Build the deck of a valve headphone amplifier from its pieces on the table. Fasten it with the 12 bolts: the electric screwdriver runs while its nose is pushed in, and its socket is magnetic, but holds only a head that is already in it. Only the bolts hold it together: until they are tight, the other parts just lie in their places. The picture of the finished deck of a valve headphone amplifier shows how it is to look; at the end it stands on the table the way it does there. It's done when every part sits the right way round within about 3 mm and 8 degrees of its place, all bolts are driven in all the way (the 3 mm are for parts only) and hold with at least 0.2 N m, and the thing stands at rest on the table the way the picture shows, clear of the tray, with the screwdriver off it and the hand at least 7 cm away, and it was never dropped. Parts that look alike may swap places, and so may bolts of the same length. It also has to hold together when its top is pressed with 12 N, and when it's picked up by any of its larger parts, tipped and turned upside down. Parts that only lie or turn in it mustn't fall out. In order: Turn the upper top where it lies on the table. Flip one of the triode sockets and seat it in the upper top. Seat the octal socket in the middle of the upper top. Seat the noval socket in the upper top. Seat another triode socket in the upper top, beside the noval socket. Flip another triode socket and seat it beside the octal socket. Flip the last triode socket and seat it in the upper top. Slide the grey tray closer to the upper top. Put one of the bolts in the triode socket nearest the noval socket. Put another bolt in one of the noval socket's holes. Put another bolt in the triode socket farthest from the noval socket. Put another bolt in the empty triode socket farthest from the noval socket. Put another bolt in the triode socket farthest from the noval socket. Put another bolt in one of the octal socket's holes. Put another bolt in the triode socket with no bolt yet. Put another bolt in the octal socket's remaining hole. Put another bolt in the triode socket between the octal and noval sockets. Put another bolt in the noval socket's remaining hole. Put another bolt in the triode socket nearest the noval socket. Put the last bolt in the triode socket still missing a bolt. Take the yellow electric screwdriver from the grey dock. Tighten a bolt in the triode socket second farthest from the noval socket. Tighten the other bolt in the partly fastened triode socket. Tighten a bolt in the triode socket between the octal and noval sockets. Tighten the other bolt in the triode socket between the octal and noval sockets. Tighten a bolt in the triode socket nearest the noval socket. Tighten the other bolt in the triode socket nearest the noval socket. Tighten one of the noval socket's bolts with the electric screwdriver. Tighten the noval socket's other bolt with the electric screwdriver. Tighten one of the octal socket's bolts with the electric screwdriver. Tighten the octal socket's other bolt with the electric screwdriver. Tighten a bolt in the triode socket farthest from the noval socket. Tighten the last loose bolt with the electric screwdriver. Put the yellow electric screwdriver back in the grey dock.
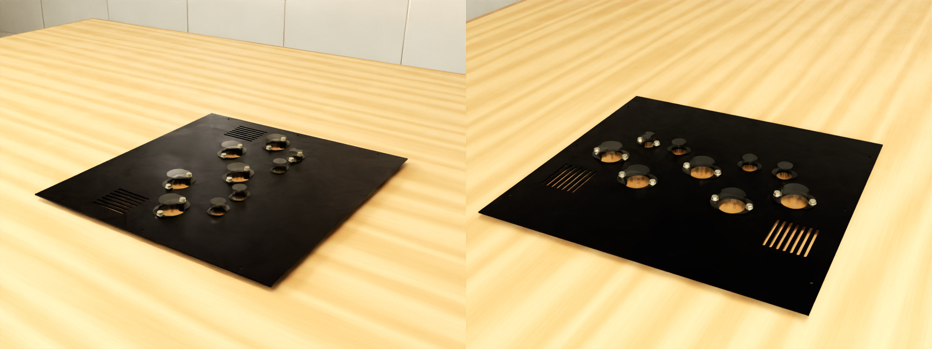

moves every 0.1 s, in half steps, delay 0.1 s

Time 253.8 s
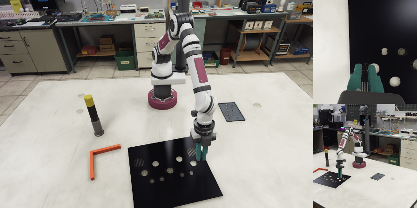C537 R534654363504599490401502487011

R472534473494492503500
R489524489
R496512496
hold
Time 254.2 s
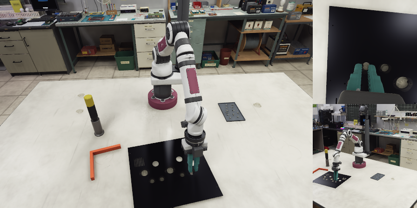C537 R527660356503599486402500480011

hold
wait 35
R500502500
R498508500
R498512500
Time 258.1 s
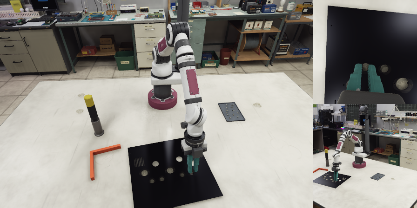C537 R527661356503599486402500480011

R498512500
R500510502
R500510502
R500506504
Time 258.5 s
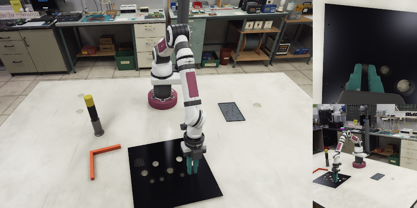C537 R527663356503599486402500480011

R497504506
R495504506504500500500
R497506506508500501500
hold
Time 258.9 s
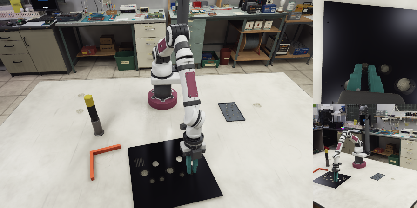C537 R527664357503599488402500480011

R502504502
hold
hold
R502504500502500500500
